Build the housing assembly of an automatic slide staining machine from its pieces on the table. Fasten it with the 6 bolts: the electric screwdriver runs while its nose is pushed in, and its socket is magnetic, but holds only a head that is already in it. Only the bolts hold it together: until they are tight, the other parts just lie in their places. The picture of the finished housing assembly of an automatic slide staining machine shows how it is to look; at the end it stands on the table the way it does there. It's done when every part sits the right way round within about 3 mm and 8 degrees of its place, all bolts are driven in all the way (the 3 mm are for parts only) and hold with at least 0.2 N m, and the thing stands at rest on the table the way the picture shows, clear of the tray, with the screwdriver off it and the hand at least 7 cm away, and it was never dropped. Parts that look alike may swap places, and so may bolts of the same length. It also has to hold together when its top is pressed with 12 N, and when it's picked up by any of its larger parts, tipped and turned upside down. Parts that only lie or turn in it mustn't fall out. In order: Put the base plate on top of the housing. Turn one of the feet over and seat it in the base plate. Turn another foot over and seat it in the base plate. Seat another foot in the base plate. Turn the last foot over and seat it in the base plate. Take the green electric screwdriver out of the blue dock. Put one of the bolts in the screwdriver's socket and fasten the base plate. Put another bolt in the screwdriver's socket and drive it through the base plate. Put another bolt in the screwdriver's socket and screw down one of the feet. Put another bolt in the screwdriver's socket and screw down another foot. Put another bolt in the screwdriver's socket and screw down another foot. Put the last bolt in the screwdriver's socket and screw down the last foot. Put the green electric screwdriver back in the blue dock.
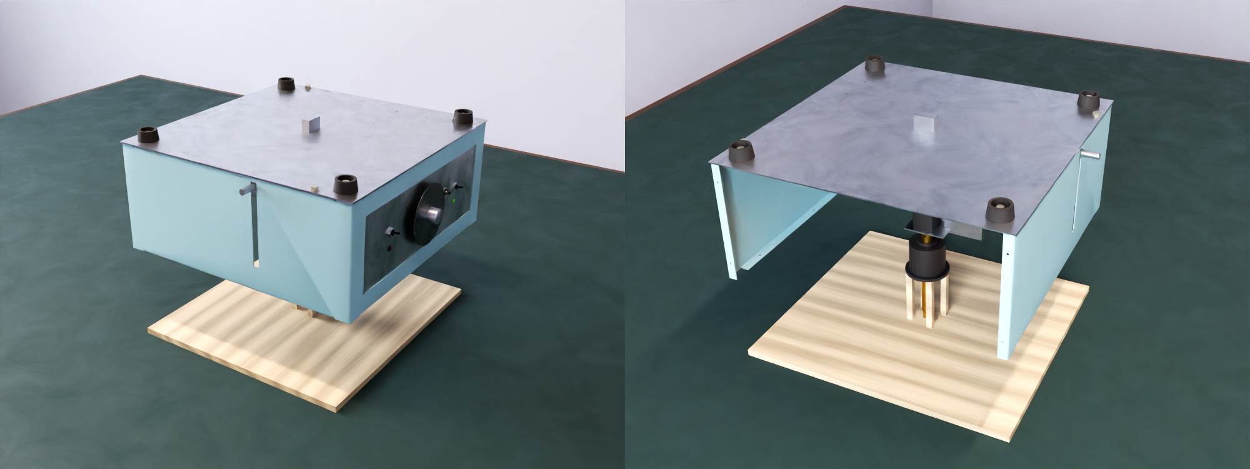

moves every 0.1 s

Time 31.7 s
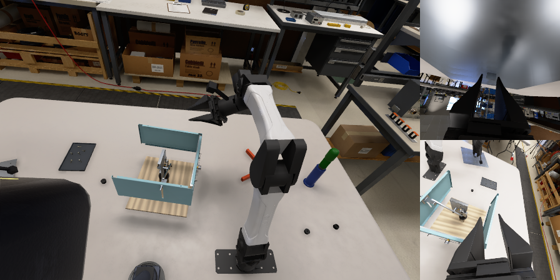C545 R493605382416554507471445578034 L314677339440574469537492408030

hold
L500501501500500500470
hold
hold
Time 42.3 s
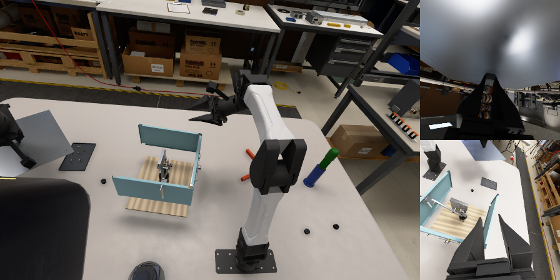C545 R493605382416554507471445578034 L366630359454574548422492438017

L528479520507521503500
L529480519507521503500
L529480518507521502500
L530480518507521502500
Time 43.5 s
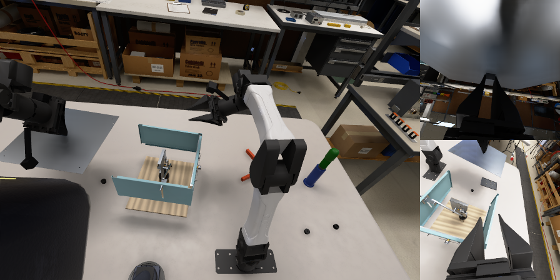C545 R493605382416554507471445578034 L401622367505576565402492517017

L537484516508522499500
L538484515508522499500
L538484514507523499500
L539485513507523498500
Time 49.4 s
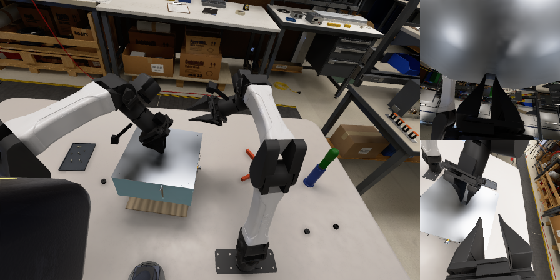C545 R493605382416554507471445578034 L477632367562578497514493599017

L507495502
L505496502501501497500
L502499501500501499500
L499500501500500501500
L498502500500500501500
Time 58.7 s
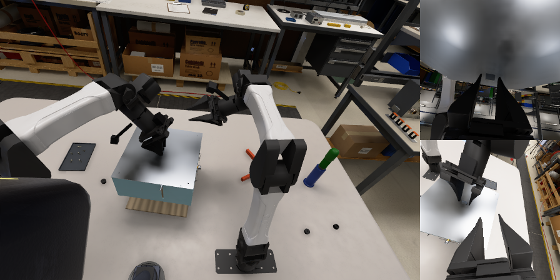C545 R493605382416554507471445578034 L476632367561579496513494599034

hold
hold
R504502500501500499500 L499499500
R511506499502500497500 L499496500
R522515497505500493500 L497492501
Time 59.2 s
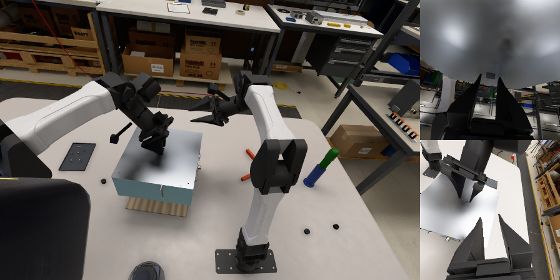C545 R495606382417555508470445578034 L476632367561579496514494599034

R535524496508500489500 L496487502500499501500
R545531493511499486500 L490482505500496501500
R550535489512498484500 L482479511500493502500
R552536487512496483500 L472480519500489503500
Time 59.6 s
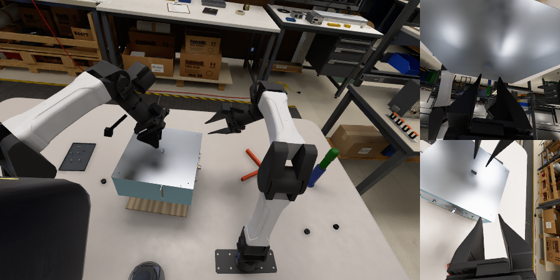C545 R513618380429568516458440568034 L471625369560580500508494600034

R553535487512496482500 L464483525501485504500
R552536486512495481500 L456489527500482504500
R551537484511494481500 L451498525499480505500
R550538483511493480500 L447509517496480507500
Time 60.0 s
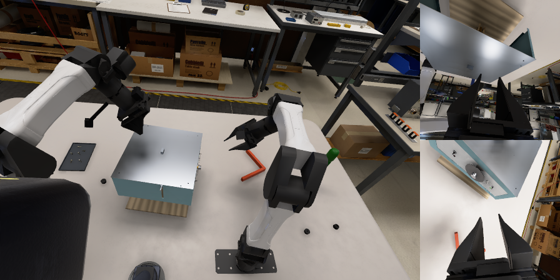C545 R532632376445580524440442555034 L455622378554583513485495599034

R549538481510493479500 L445516506493480509500
R547538480510493479500 L447523496490480510500
R546539479509492478500 L450528491490481510500
R545539479508492478500 L455534490492482508500
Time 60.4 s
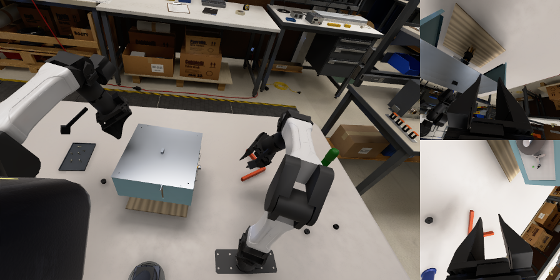C545 R548644370463588530423453543034 L438629377541590514463502593034

R546538478507493477500 L460540492495482507500
R546536477506493476500 L465544492497483506500
R546535476505493475500 L469546492499484505500
R545533476504494475500 L474548489501486504500
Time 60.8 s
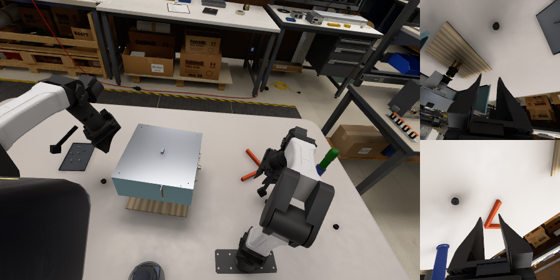C545 R568660361491592537407478530034 L423647373530594518442503581034

R543531476503495475500 L480551487503488503500
R535526479502496478500 L485550485504490502500
R526520483501497484500 L489548483504492502500
R516512489500498490500 L492540484504494501500
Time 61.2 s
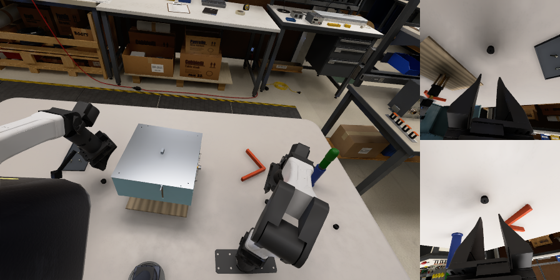C545 R580669354512591540403502526034 L418666367524594526432497573034

L495529488503496501500
L498517493502498500500
hold
L499503498
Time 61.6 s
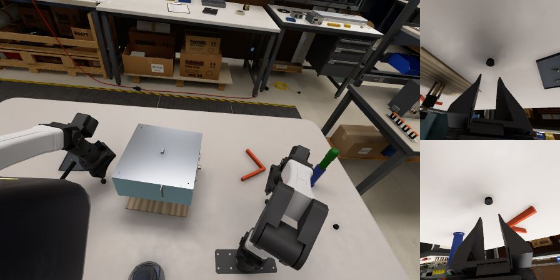C545 R581669353514591540403504525034 L417671365523593529430495572034

hold
R501500499
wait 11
R500501500
R500503500
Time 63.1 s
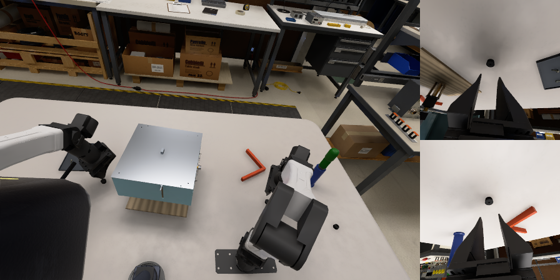C545 R581670353514591540403504525034 L417672364523593529430495572034

R500507500500498500500
R499513500499496500500
R499518500498495500500
R499520500498495500500
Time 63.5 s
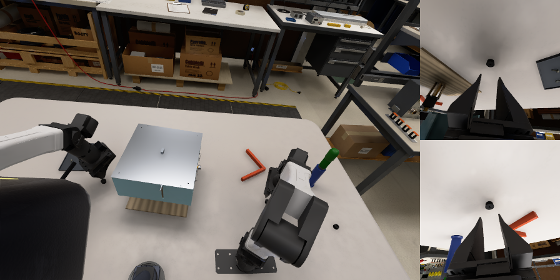C545 R581674353512591539402504521034 L417672364523593529430495572034

R499519500499495500500
R499515500
R500511500
R500507500
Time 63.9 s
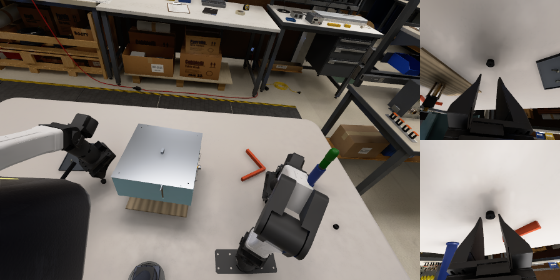C545 R581679353511592539402504517034 L417672364523593529430495572034

R499505500
hold
hold
hold
R500500501500499500496
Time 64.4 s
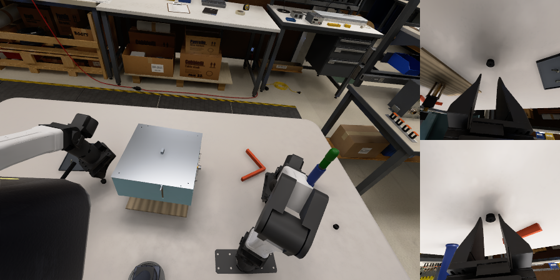C545 R581681353511592539402505517034 L417672364523593529430495572034

hold
R501500500500500500496
hold
R500500501500500500496
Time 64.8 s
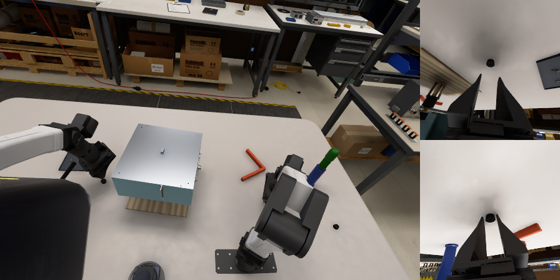C545 R581681353511592539402504517026 L417672364523593529430495572034

hold
R500500500500500500496
hold
R500500500500500500496
